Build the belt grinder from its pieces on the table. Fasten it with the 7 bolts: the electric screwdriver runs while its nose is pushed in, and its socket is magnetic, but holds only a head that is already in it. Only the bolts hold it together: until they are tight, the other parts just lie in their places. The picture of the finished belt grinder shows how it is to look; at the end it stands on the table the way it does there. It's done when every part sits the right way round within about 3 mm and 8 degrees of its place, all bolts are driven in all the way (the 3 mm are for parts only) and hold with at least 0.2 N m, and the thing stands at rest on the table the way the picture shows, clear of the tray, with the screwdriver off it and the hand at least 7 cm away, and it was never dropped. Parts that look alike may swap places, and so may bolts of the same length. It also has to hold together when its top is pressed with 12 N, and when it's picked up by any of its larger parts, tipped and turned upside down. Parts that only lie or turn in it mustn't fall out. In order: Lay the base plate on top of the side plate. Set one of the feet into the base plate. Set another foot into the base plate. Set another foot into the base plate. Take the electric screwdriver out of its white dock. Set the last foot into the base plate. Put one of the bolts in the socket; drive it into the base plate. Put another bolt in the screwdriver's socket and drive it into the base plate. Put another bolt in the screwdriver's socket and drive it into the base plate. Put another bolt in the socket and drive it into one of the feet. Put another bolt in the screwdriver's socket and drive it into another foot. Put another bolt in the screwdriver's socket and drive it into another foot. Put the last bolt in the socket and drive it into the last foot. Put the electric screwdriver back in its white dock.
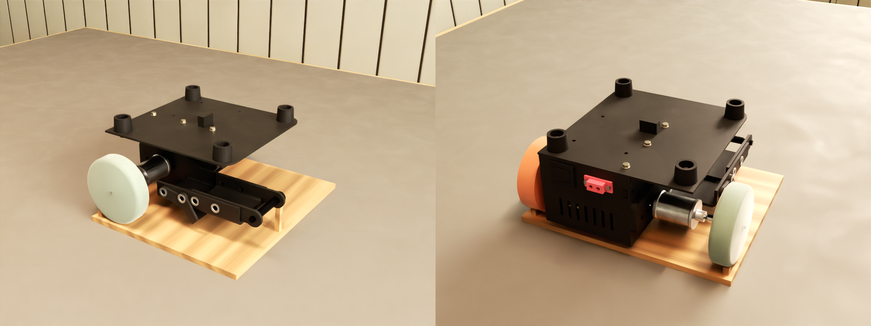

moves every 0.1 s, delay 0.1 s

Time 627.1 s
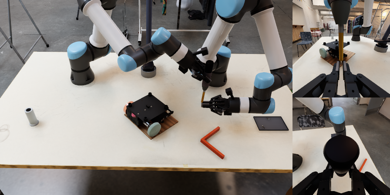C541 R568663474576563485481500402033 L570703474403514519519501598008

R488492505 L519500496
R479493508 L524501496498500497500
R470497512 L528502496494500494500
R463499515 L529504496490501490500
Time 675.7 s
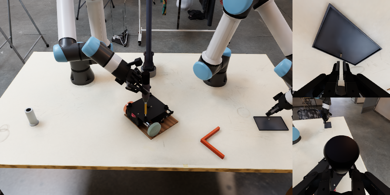C541 R500664455576563485481500402033 L659725480477592533418499443008

L500505501500503500500
L500505500500502500500
L500505500
L500506501500501500500
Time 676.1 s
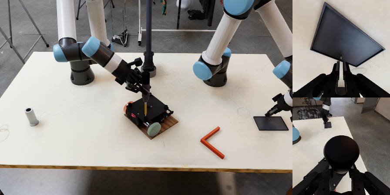C541 R500664455576563485481500402033 L659727480478591534415499447008

L500505501
L499504500
L500503499
L500503500
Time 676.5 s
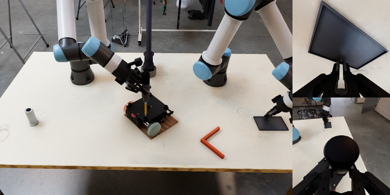C541 R500664455576563485481500402033 L659729481478591534415499447008

L500503500
L500499500
L500499500
hold
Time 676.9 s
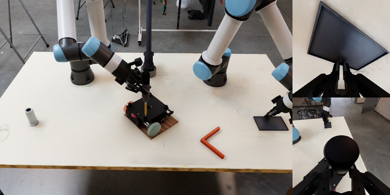C541 R500664455576563485481500402033 L659729481478591534415499447008

hold
hold
hold
hold
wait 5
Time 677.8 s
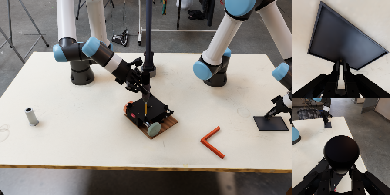C541 R500664455576563485481500402033 L659729481478591534415499447008

L499500499
L498500499
L498500499
hold
L499501500
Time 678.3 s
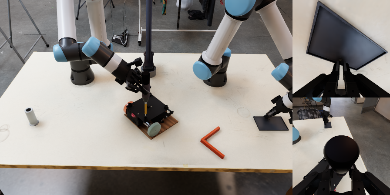C541 R500664455576563485481500402033 L658729480478591534415499447008

L499502500
L500503499
L500500500
hold
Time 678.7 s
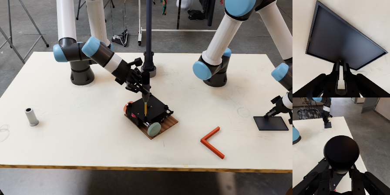C541 R500664455576563485481500402033 L658730480478591534415499447008

hold
hold
hold
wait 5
L500500500500500500492
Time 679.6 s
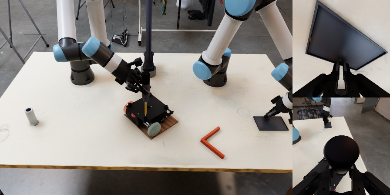C541 R500664455576563485481500402033 L658730480478591534415499447008

R500503500
R500506501
R500507501
R500506500
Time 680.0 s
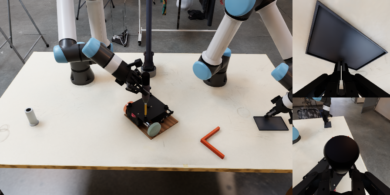C541 R500666455576563485481500402033 L658730480478591534415499447002

R500506500
R500506500
R500504500
R500503500
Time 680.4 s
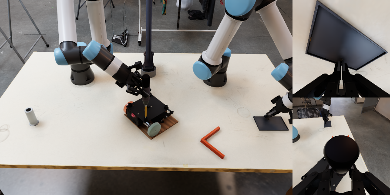C541 R500669455576563485481500402033 L658730480478591534415499447002

hold
R499501500
hold
R500501500
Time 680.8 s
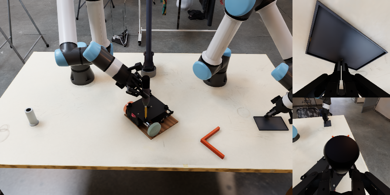C541 R500670455576563485481500402033 L658730480478591534415499447002

hold
hold
hold
hold
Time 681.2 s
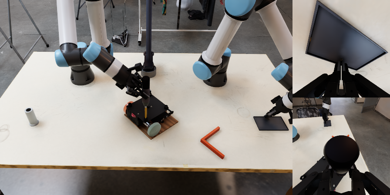C541 R500670455576563485481500402033 L658730480478591534415499447002

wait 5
R500500500
R500501500
R500501500
R500501500
R500501500
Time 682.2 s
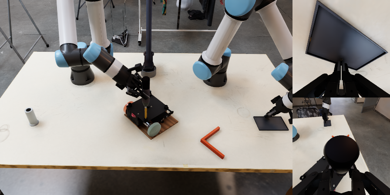C541 R500671455576563485481500402033 L658730480478591534415499447002

R500501500
R500501500
R500501500
hold
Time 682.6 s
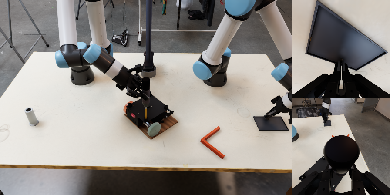C541 R500672455576563485481500402033 L658730480478591534415499447002

hold
hold
hold
hold
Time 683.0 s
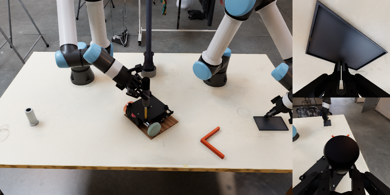C541 R500672455576563485481500402033 L658730480478591534415499447002

hold
hold
hold
hold
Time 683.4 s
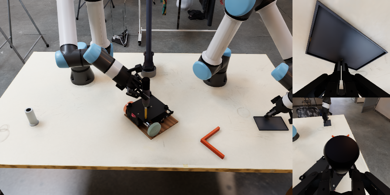C541 R500672455576563485481500402033 L658730480478591534415499447002

hold
hold
R500501500
R501501499
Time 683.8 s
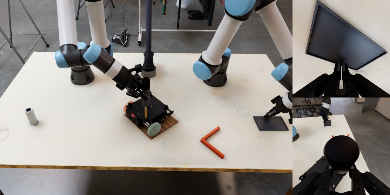C541 R500672455576563485481500402033 L658730480478591534415499447002

hold
R501501499
hold
hold
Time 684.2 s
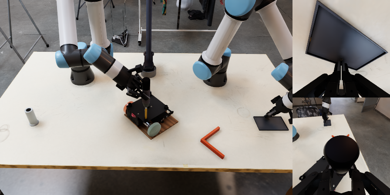C541 R500672455576563485481500402033 L658730480478591534415499447002

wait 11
R501502499
R501503499
R500503500
hold
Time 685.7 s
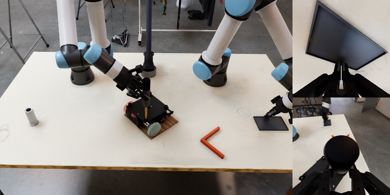C541 R501672455576563485481500402033 L658730480478591534415499447002

hold
R501503499
hold
hold
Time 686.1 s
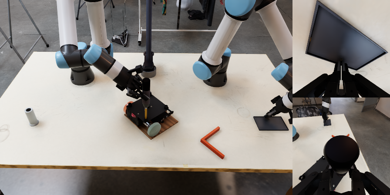C541 R501673455576563485481500402033 L658730480478591534415499447002

R501503500
hold
hold
R500503499
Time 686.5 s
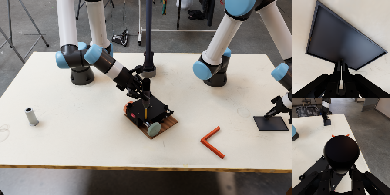C541 R501673455576563485481500402033 L658730480478591534415499447002

hold
hold
R501503500
hold
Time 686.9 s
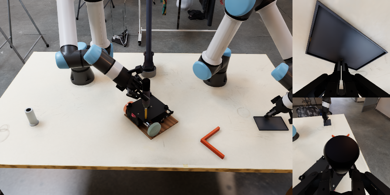C541 R500673455576563485481500402033 L658730480478591534415499447002

hold
R501503499
R501504499
hold
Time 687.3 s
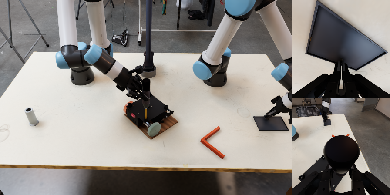C541 R501673455576563485481500402033 L658730480478591534415499447002

hold
hold
hold
hold
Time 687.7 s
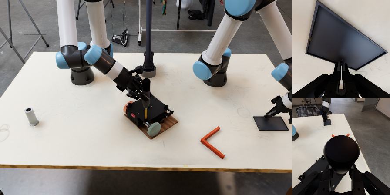C541 R501673455576563485481500402033 L658730480478591534415499447002

hold
R500504500
hold
R501503499
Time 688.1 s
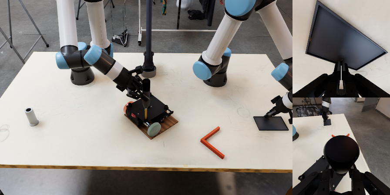C541 R500674455576563485481500402033 L658730480478591534415499447002

R501503499
hold
hold
hold
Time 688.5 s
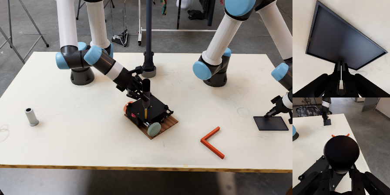C541 R501674455576563485481500402033 L658730480478591534415499447002

R501504499
hold
hold
hold
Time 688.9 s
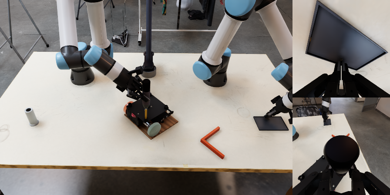C541 R501674455576563485481500402033 L658730480478591534415499447002

hold
hold
hold
R500503500
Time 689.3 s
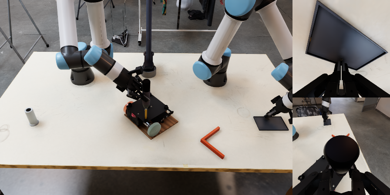C541 R501674455576563485481500402033 L658730480478591534415499447002

R500504500
hold
hold
R501503499
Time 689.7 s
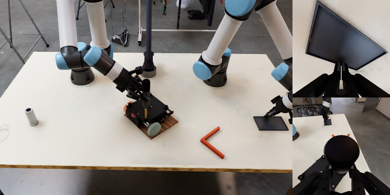C541 R500674455576563485481500402033 L658730480478591534415499447002

hold
hold
hold
hold
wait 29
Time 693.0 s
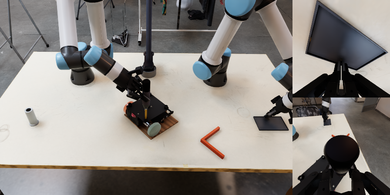C541 R501674455576563485481500402033 L658730480478591534415499447002

hold
hold
hold
hold
